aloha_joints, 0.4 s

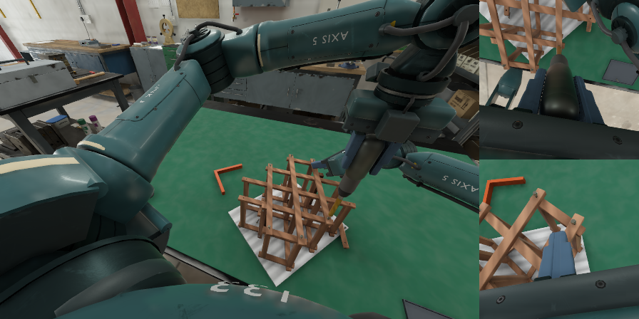R joints 88 12 -100 71 -77 34 -17, 578 108 187, 26 67 -70, 93 -36 0, 0. L joints 107 17 -82 92 -73 102 93, 417 20 352, 1 0 -100, 26 -97 0, 34. Torso joints 386. Base. Head 37 40. Camera 96 51 563, 61 46 -65, 60 -80 0
[1.868, 0.305, -1.433, 1.613, -1.272, 1.780, 1.625, 0.31, 1.538, 0.206, -1.751, 1.243, -1.337, 0.601, -0.289, 0.00, 0.386, 0.000, 0.000, 0.000, 0.648, 0.702]

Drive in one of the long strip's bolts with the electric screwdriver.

[1.941, 0.339, -1.467, 1.681, -1.195, 1.750, 1.659, 0.00, 1.566, 0.208, -1.749, 1.257, -1.332, 0.630, -0.267, 0.00, 0.384, 0.000, 0.000, 0.000, 0.648, 0.703]
